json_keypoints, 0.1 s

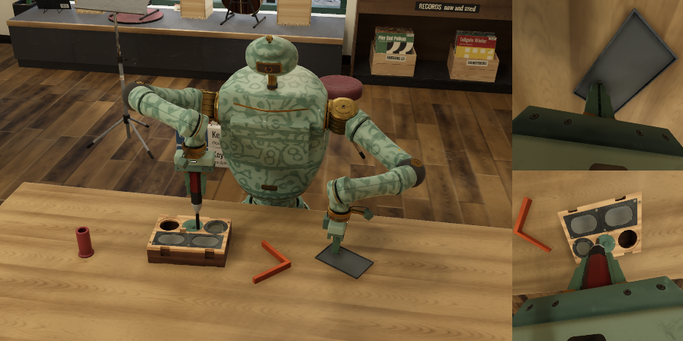R 555 -164 203, 2 0 -100, 10 -100 0, 31. L 520 257 15, 0 0 -100, 99 -12 0, 2. Base. Camera 1923 236 1089, -85 -14 -50, -16 99 1
{"right": {"points": [552.2, -164.1, 323.2, 552.1, -138.6, 203.2, 557.1, -189.8, 203.3]}, "left": {"points": [520.2, 257.4, 135.0, 531.0, 256.1, 15.0, 509.2, 258.7, 15.0]}, "base": [0.0, 0.0, 0.000]}

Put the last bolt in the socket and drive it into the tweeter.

{"right": {"points": [552.8, -164.1, 317.0, 553.2, -143.6, 196.9, 557.3, -184.8, 197.1]}, "left": {"points": [521.0, 257.7, 134.4, 530.7, 256.4, 14.4, 510.8, 258.7, 14.4]}, "base": [0.0, -0.1, 0.000]}
